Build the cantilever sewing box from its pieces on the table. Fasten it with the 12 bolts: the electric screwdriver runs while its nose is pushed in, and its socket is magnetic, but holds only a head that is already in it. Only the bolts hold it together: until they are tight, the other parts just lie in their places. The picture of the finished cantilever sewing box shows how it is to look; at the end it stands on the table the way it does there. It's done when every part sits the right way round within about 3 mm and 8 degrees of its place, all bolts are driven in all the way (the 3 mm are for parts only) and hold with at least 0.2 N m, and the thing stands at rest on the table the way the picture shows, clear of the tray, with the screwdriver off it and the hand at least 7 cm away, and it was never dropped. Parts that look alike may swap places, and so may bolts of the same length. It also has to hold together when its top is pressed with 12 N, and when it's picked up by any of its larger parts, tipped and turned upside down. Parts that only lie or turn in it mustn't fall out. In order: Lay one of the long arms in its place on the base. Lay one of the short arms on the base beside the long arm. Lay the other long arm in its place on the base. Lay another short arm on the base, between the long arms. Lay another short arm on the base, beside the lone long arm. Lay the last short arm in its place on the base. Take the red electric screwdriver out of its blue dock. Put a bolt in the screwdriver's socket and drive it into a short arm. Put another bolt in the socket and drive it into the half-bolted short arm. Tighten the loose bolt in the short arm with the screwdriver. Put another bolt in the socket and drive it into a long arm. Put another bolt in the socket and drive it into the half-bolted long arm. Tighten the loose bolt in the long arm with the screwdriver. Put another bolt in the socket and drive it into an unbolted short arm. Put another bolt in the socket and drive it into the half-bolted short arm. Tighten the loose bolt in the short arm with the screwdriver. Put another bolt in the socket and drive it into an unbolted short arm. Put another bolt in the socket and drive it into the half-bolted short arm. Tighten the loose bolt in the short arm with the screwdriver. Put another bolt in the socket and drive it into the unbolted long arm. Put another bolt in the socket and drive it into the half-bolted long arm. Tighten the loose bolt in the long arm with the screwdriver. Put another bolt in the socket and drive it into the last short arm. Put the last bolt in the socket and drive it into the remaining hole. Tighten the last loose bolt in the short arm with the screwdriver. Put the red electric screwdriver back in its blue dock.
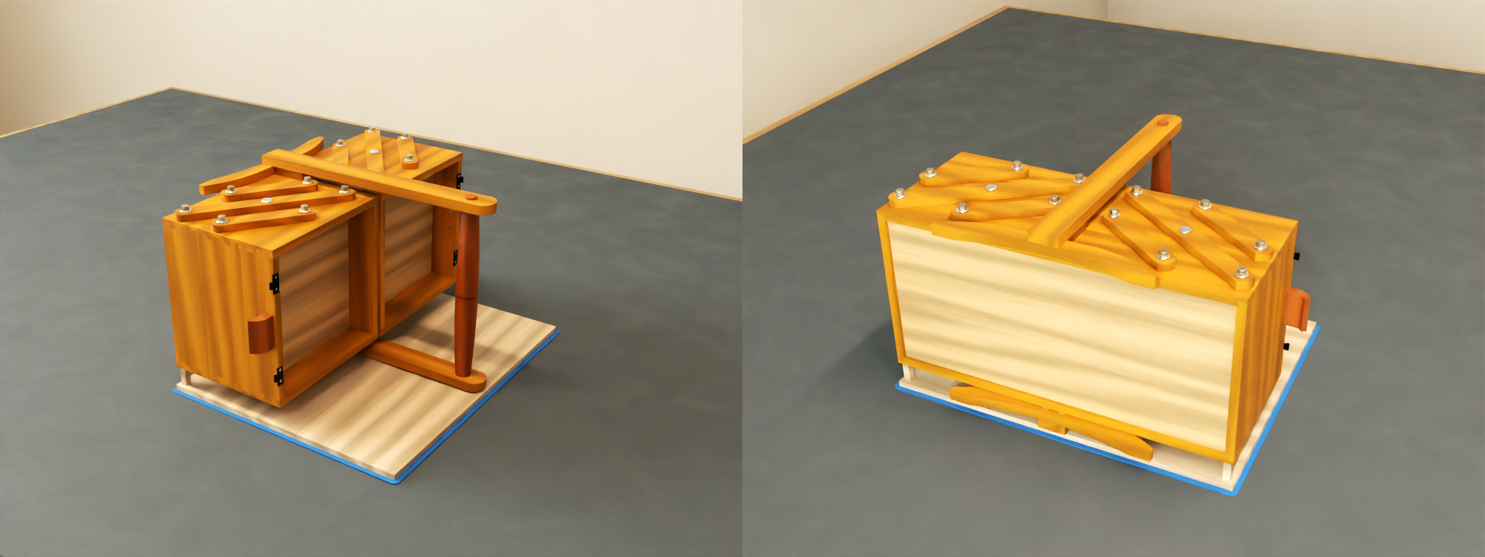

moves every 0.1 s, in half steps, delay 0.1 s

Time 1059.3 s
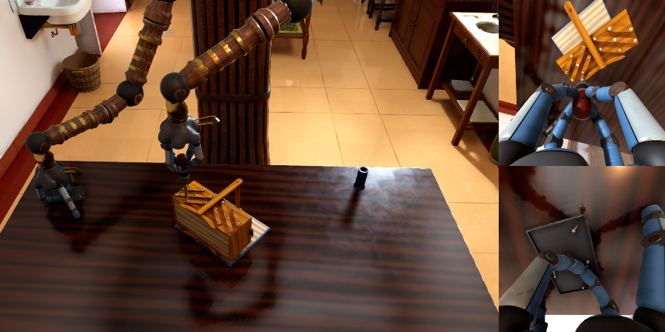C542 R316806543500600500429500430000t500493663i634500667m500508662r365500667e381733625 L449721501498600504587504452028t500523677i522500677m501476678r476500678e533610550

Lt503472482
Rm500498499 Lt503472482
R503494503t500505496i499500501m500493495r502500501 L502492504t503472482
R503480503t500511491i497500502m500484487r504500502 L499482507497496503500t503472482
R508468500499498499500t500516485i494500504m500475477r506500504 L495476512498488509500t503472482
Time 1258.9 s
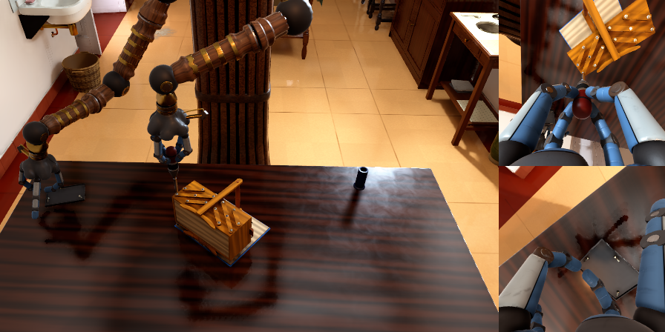C542 R303793540480598497596520517010t500485663i643500660m500515663r354500658e365728636 L440720510497600504587504451028t500523677i522500677m501476678r476500678e534618549

Lt502472482
Lt502472482i464500475
Lt502472482
Lt502472481
Lt502472481r539501472
Lt502472482
Lt502472482
Lt502472482
Lt502472482
Lt502472482
Lt502472482
Lt502472482
Lt502472482
Lt502472482
Lt502472482
Lt502472482
Lt502472482
Lt502472482
Lt502472482
Lt502472482
Lt502472482
Lt502472482
Lt502472482
Lt502472482
Lt502472482
Lt502472482
Lt502472482
Lt502472482
Lt502472482
Lt502472482
Lt502472482
Lt502472482
Lt502472482
Lt502472482
Lt502472482
Lt502472482
Lt502472482
Lt502472482
Lt502472482
Lt502472482
Lt502472482
Lt502472482
Lt502472482
Lt502472482
Lt502472482r539500472
Lt502472482
Lt502472482
Lt502472481
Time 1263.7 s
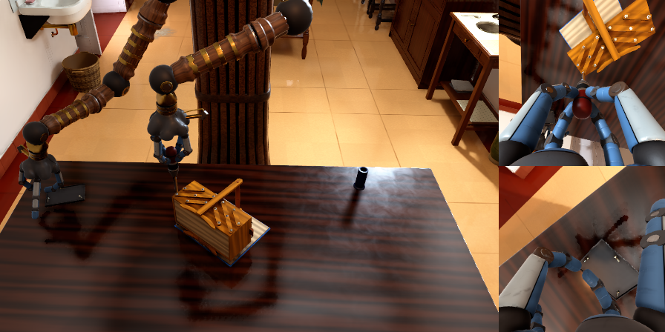C542 R303793540480598497596520517010t500485663i643500660m500515663r354500658e365728636 L440720510497600504587505451028t500523677i522500677m501476678r476500678e534618548

Lt502472481
Lt502472481
Lt502472482
Lt502472482
Lt502472482
Lt502472481
Lt502472481
Lt502472482
Lt502472482
Lt502472482
Lt502472482
Lt502472481
Lt502472481
Lt502472482
Lt502472482
Lt502472482
Lt502472482
Lt502472482
Lt502472482
Lt502472482
Lt502472482
Lt502472482
Lt502472482
Lt502472482
Lt502472482
Lt502472482
Lt502472482
Lt502472482
Lt502472482
Lt502472482
Lt502472482
Lt502472482
Lt502472482
Lt502472482
Lt502472482
Lt502472482
Lt502472482
Lt502472482
Lt502472482r539501472
Lt502472482
Lt502472482
Lt502472482
Lt502472482
Lt502472482
Lt502472482
Lt502472482
Lt502472482
Lt502472482m499542470
Lt502472482
Lt502472482
Lt502472482r539500472
Lt502472482
R503500503i502500498m500499500 Lt502472482
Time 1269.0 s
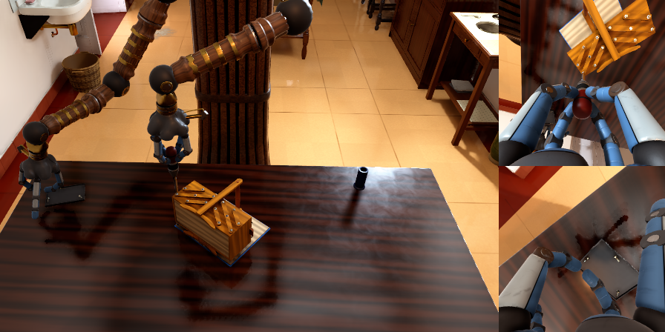C542 R303793540480598497596520517010t500485663i643500660m500515663r354500658e365728636 L440720510497600504587505451028t500523677i522500677m500476678r476500678e534618548

R503512506t500502498i501500499m500496497r502500502 Lt502472482
R506526508500502500500t500505497i498500502m500492495r506500505 Lt502472482
R506532511499504501500t500507496i494500505m500490493r508500506 Lt502472482
R505534510499504501500t500505497i492500506r508500506 Lt502472482
R503530508t500496503i505500496m500506504r494500496 Lt502472482
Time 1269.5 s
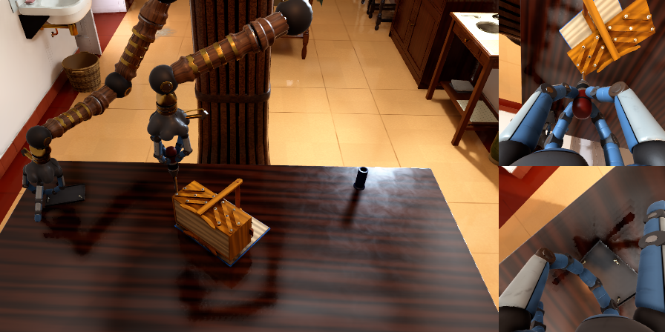C542 R304799542480598497597521515000t500491659i639500664m500507658r361500663e367729637 L440720510497600504587505451028t500523677i522500677m500476678r476500678e534618549

R503524506i506500495m500507505r493500495 Lt502472482
R503518503r493500494 Lt502472482
R504510501t500499501i505500496 Lt502472482
R503502503i505500496r499500499 Lt502472482
Ri505500496 Lt502472482
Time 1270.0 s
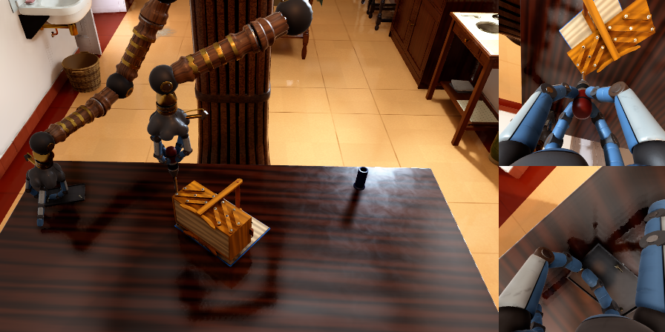C542 R304805542480598497597521514008t500486663i642500661m500513662r355500658e369730636 L440720510497600504587504451028t500523677i522500677m500476678r476500678e534618549

Lt502472482
Lt502472482
Lt502472482
Lt502472482
Lt502472482
Lt502472482
Rm500501501 Lt502472482
Lt502472482
Lt502472482i464501476
R501498501 Lt502472482
Lt502472482
